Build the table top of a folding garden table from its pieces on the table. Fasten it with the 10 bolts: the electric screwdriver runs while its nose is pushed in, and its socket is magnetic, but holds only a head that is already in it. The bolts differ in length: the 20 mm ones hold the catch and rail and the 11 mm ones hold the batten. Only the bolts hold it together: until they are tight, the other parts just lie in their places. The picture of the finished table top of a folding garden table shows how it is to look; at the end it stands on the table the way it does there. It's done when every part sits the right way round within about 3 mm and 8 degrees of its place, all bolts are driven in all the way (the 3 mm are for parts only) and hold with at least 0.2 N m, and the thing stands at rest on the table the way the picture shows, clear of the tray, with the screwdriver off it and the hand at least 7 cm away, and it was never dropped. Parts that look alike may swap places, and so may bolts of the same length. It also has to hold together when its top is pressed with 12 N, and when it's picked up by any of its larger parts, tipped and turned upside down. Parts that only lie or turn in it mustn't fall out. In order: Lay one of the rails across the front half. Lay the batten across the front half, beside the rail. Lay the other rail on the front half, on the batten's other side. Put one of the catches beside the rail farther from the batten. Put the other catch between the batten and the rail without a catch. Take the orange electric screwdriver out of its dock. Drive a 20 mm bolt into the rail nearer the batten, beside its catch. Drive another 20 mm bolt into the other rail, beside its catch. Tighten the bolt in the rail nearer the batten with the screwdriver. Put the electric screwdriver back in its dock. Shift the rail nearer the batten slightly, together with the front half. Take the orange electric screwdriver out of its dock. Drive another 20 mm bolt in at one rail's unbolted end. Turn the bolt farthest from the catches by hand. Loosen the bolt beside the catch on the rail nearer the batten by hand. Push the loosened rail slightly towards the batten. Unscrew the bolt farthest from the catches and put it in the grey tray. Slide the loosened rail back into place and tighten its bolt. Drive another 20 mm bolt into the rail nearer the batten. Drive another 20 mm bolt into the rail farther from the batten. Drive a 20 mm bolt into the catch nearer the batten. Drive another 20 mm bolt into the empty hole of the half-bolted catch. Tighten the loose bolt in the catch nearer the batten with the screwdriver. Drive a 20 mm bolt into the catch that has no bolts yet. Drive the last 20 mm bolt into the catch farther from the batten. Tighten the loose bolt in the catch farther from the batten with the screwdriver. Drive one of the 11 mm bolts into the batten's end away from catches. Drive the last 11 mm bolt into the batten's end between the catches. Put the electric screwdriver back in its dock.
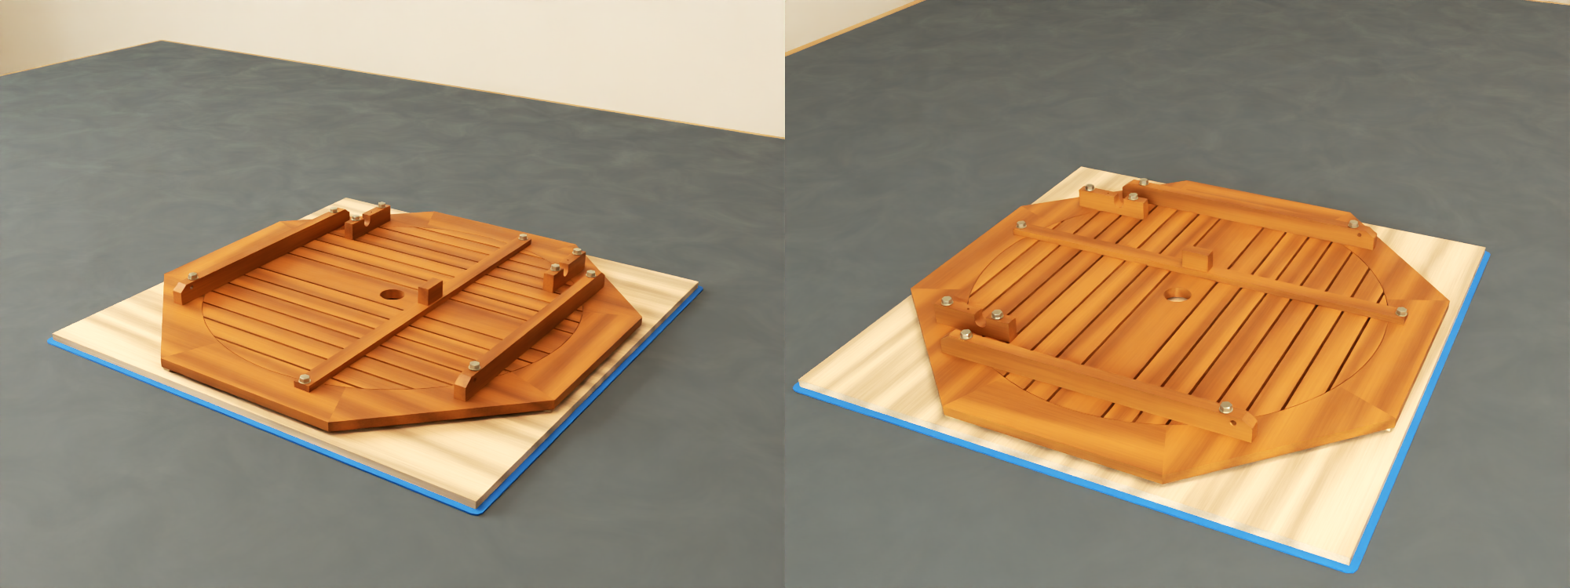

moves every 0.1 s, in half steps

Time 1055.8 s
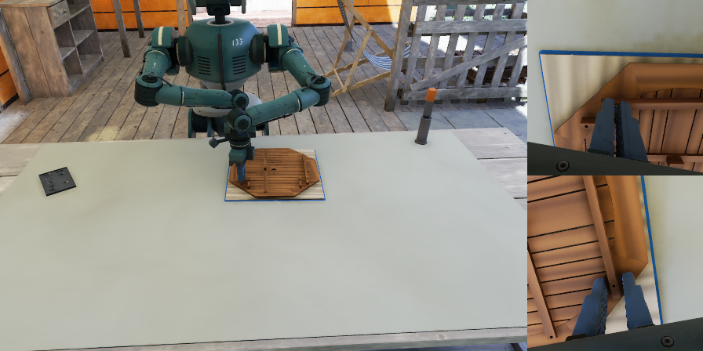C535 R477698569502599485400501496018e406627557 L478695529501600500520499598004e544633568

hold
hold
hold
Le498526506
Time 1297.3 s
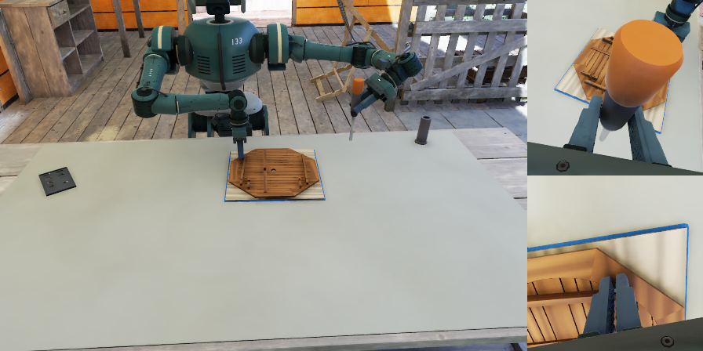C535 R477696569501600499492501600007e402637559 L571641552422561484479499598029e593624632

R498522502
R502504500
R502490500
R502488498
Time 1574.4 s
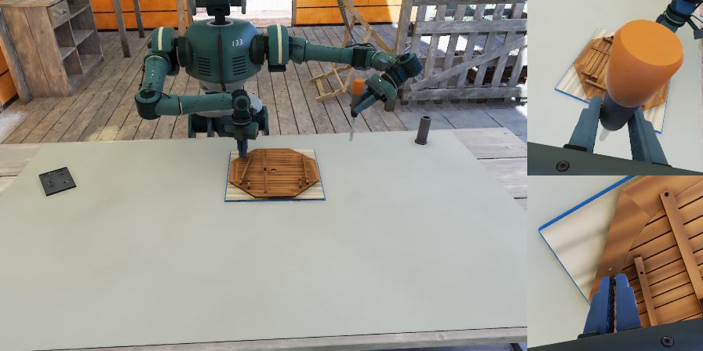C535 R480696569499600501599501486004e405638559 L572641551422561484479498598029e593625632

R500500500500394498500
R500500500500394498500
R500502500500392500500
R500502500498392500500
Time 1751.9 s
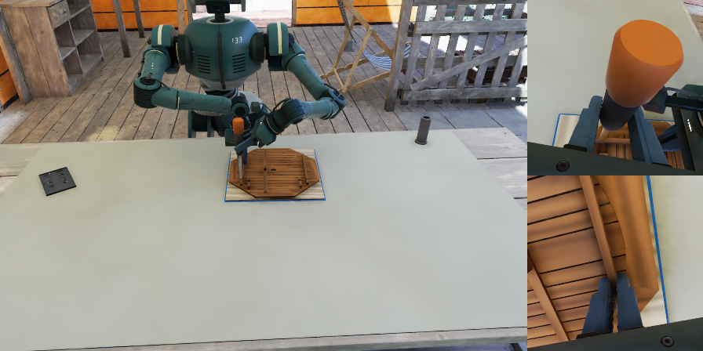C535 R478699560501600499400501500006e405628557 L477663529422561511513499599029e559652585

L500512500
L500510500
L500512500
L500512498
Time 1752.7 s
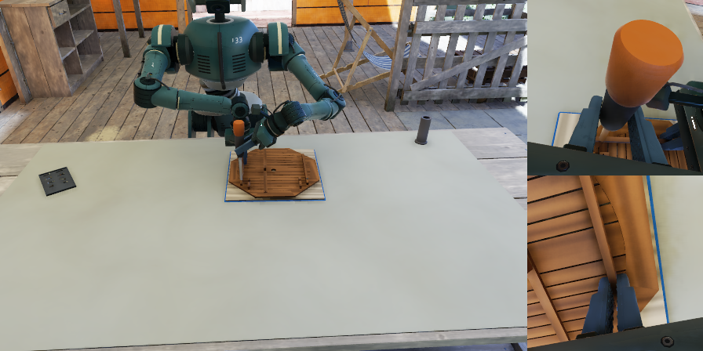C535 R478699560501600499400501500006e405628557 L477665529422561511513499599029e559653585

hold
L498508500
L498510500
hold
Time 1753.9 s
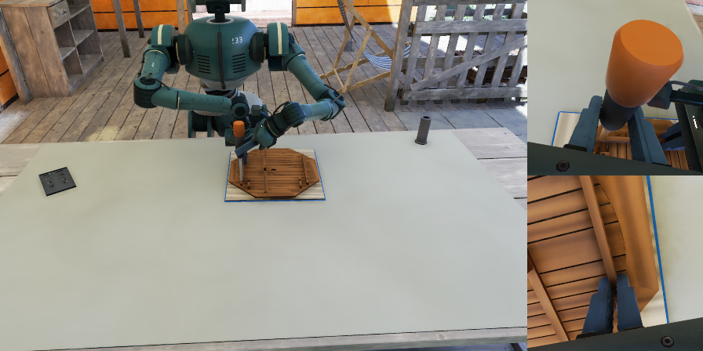C535 R478699560501600499400501500006e405628557 L477665529422561511513499599029e559653585

hold
hold
hold
hold
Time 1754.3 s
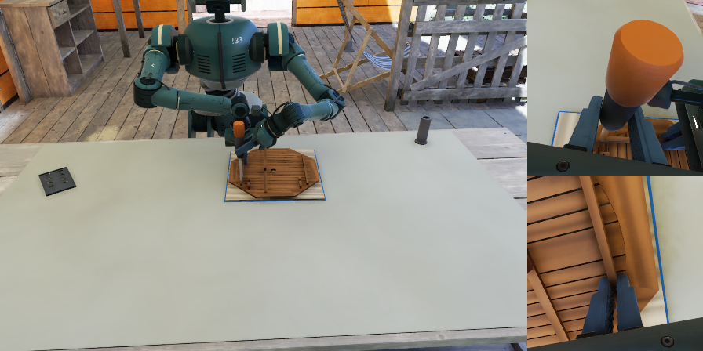C535 R478699560501600499400501500006e405628557 L477665529422561511513499599029e559653585

hold
hold
hold
L500512500
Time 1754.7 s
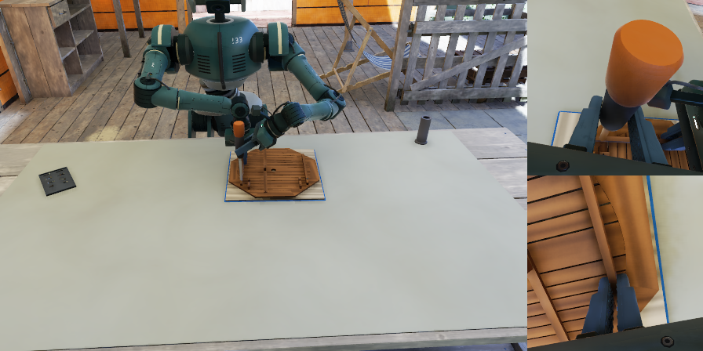C535 R478699560501600499400501500006e405628557 L477666529422561511513499599029e559653586

hold
L498510500
L498510500
hold
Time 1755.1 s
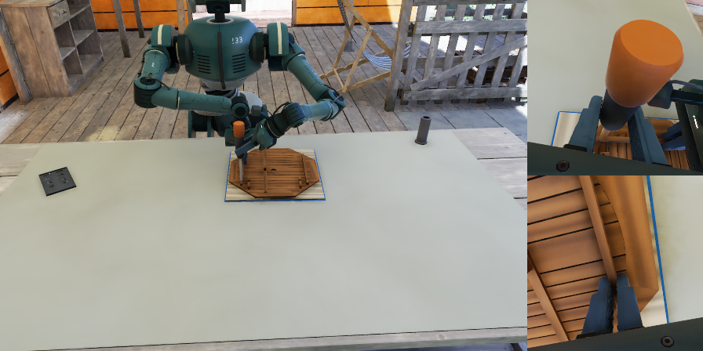C535 R478699560501600499400501500006e405628557 L477666529422561511513499599029e559653585

hold
L498512500
hold
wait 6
Le508490498
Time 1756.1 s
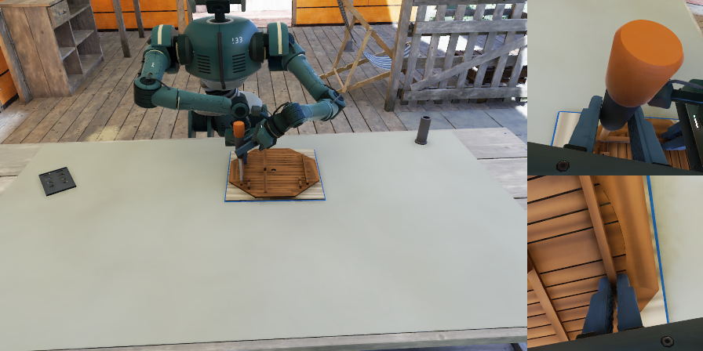C535 R478699560501600499400501500006e405628557 L477666529422561511513499599029e559653585

hold
hold
hold
hold
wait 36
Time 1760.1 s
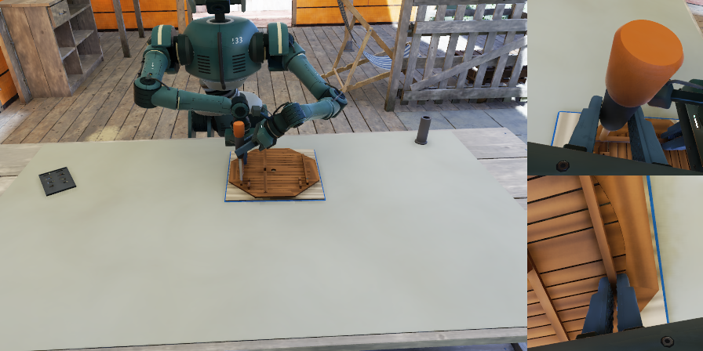C535 R478699560501600499400501500006e405628557 L477666529422561511513499599029e560652585

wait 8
R500504500
R500502500
hold
R500500500500500500514
R500500500500500500512
hold
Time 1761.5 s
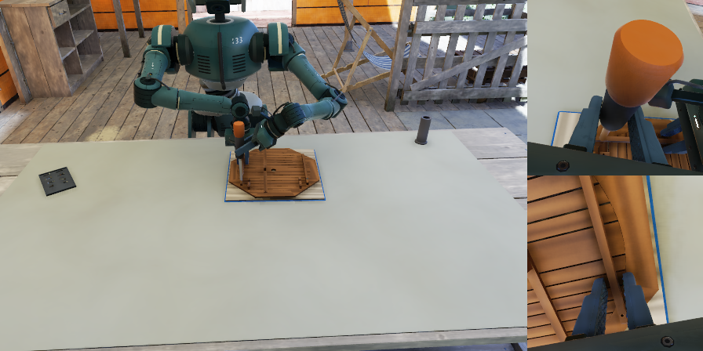C535 R478699560501600499400501500018e405628557 L477666529422561511513499599029e560652585

hold
R500498498
R500492498
R500480498
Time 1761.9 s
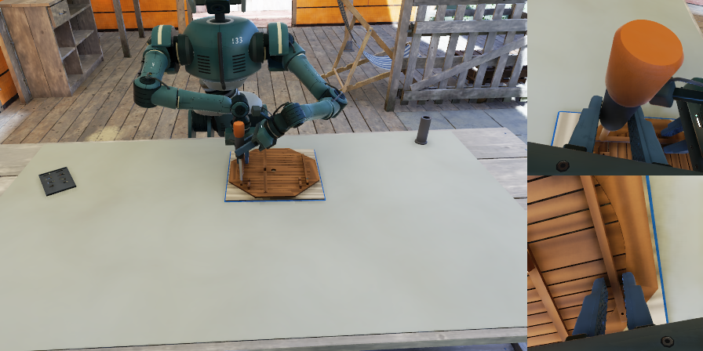C535 R479697560501600499400501500018e405627557 L477666529422561511513499599029e560652585

R494464500502502500500
R482454499502508500494 L498508500
R460454496500514500500 L498502500
R438460495500520502500 L498490500
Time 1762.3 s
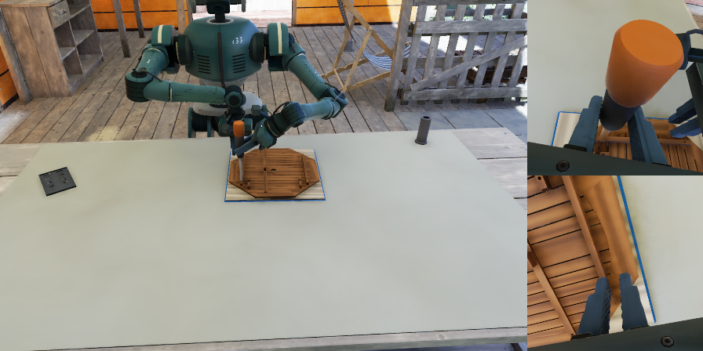C535 R472688559501600499400501508012e400623556 L477665529422561511513499599029e560651585

R420470490500524500500 L496474502500498500500
R408480490500528500500 L492454504500496500500
R404486489500528500500 L482438507500492500500
R406492490502528500500 L469440511500488500500
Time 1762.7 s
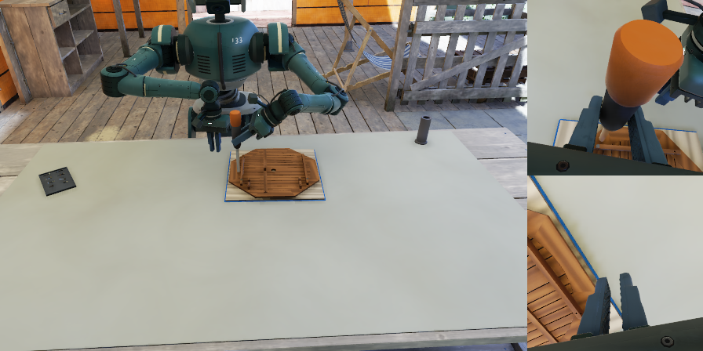C535 R453683557501600499404502528012e381619559 L474655530422562508509498600029e560648584

R404494489502528502500 L455446516500484502500
R400492491500530502500 L443452519500484502500
R398494489500530500500 L437460521500482500500
R398498487500528500500 L433462521500482500500
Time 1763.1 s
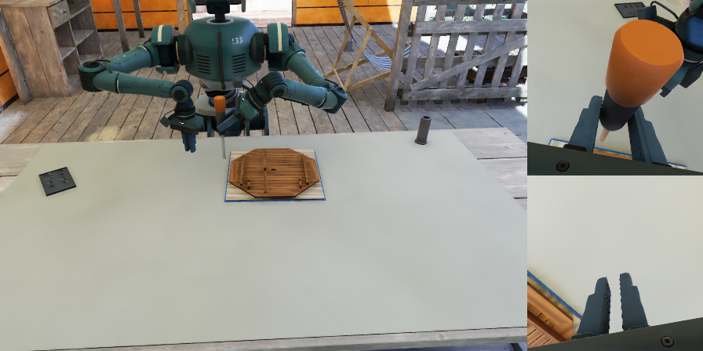C535 R431682555501600499413502549012e360618569 L462645534421562497495498600029e559645581

R400500487500528502500 L433464521500482502500
R400500487500528502500 L437466519500482502500
R400502487500528500500e433492567 L443468517500484500500
R402504487500530500500 L451470518500486500500
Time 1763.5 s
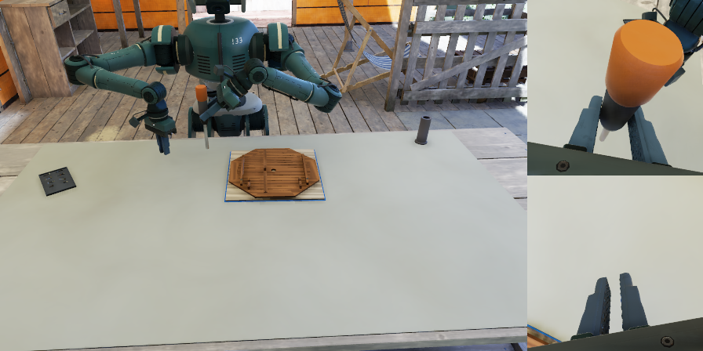C535 R409682552501600499425502566012e343617583 L449638538422562488483498599029e553642575

R402504487500530500500 L465478514500490500500
R402504489500530502500 L480486509
R402504491500528502500 L492494504500498502500
R404502491500528500500
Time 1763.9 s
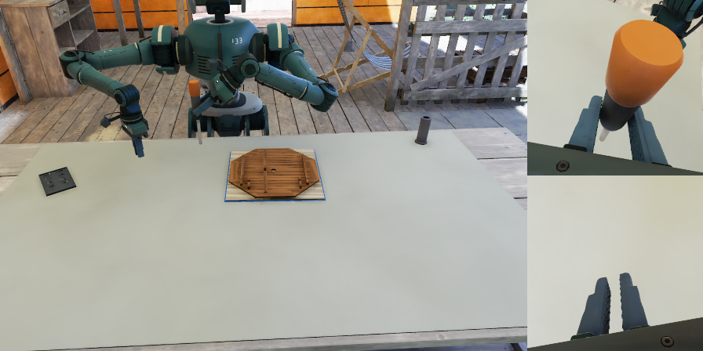C535 R388683550500600499442501581012e333618598 L445636539423561484479498598029e549640572

R404504491500530500500
R404506491500530500500
R404506489500528500500
R404506489500528502500
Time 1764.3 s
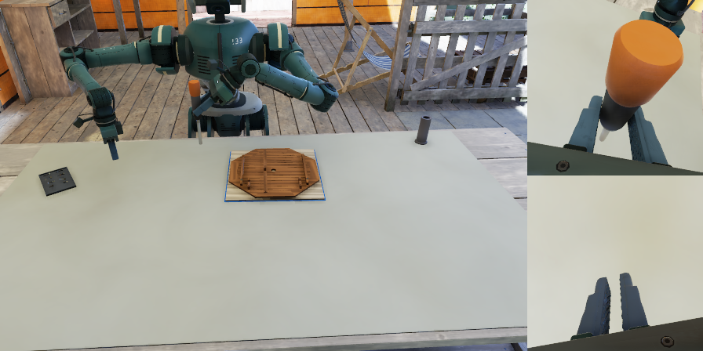C535 R367684548501600499461502592012e328618611 L445636539423561485479498598029e549640573

R404506489500528502500
R404508489500528500500
R402510487500526500500
R402512487500528502500 L500498500
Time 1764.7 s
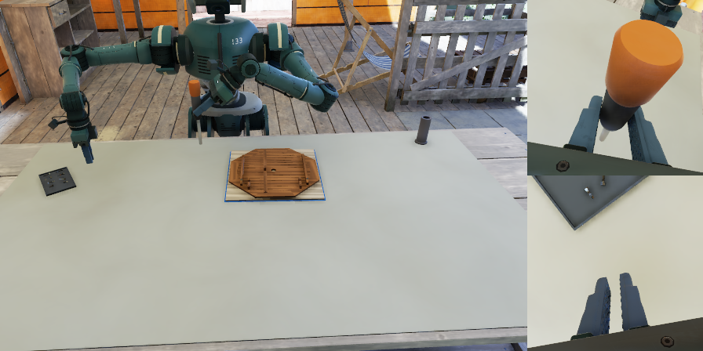C535 R345686546500600499481501598012e326618617 L445636539423561485479498598029e549640573

R404514489500528502500
R406518490500528500500e500496500
R412526490500528500500
R424534490500524502500
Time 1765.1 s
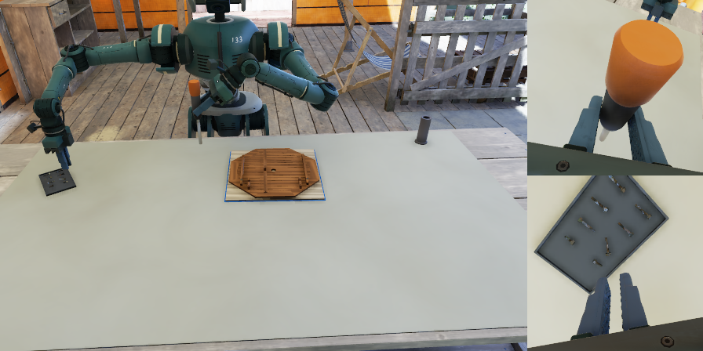C535 R326691544500600499502501600012e326618617 L445636539423561485479498598029e549640573

R446536493500516502500
R468532494498510502500
R486522495498506500500
R496512500500502500500
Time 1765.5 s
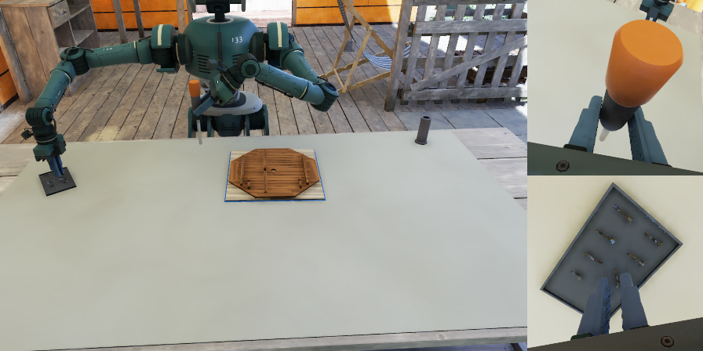C535 R320697543500600499509501600012e327619614 L445636539423561485479498598029e549640573

hold
hold
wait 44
R500502500
R500506500
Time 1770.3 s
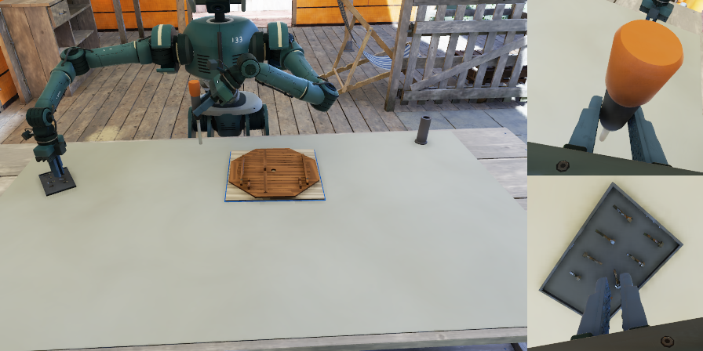C535 R320697543499600499509501600012e327619614 L445636539423561485479498598029e549640573

R500508500
R500510500500502498500
R500510502
R500510502
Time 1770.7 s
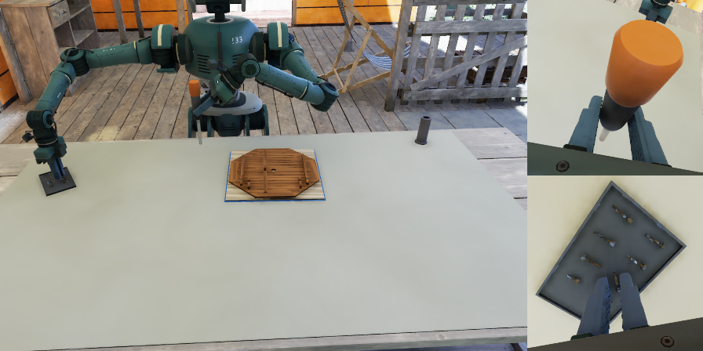C535 R320699543500600499510501600012e327620614 L445636539423561485479498598029e549640573

R502508500
R502508500
R500508500
R500510500
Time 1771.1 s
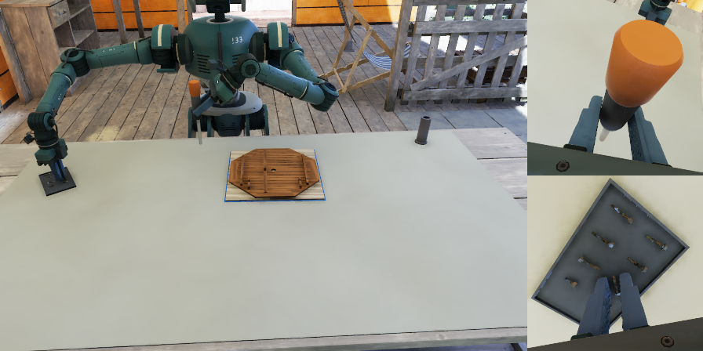C535 R320701543500600499510501600012e327620613 L445636539423561485479498598029e549640573

R500510500
R500508500
R500500500
hold
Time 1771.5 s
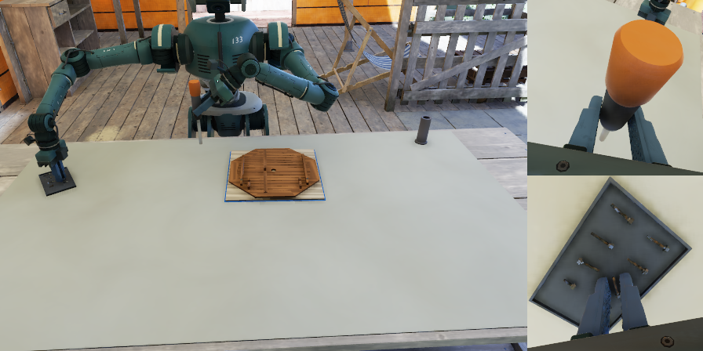C535 R320702543500600499510501600012e327621613 L445636539423561485479498598029e549640573

hold
hold
hold
R500500500500500500488
hold
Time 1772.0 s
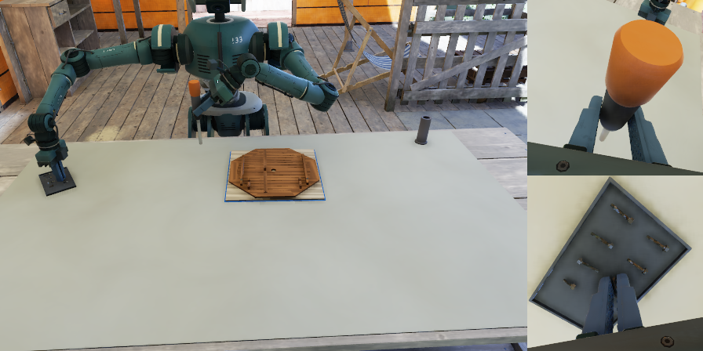C535 R320702543500600499510501600003e327621613 L445636539423561485479498598029e549640573

hold
hold
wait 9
R500498500
R500490500
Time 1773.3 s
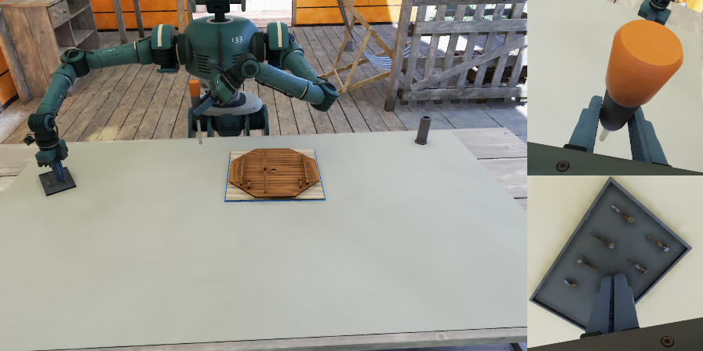C535 R320702543500600499510501600002e327621613 L445636539423561485479498598029e549640573

R504476500500500498500
R514462501500500494500
R532452502499500486500 L500500502
R556450503497500478500
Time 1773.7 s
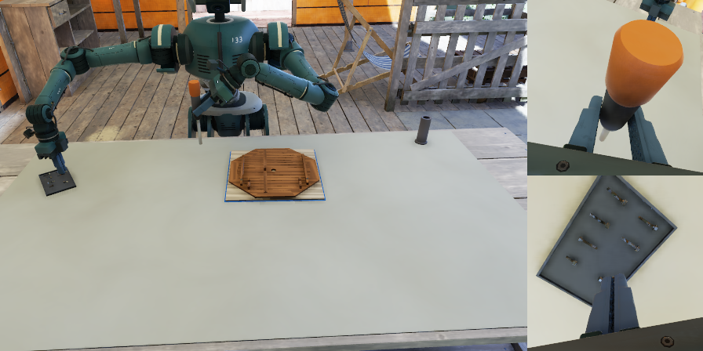C535 R325693543508600498510501600002e327619615 L445636540423561485479498598029e549640573

R578456506497502472500 L500500502
R594466502498502466500
R602472503498500464500
R606478503498500464500
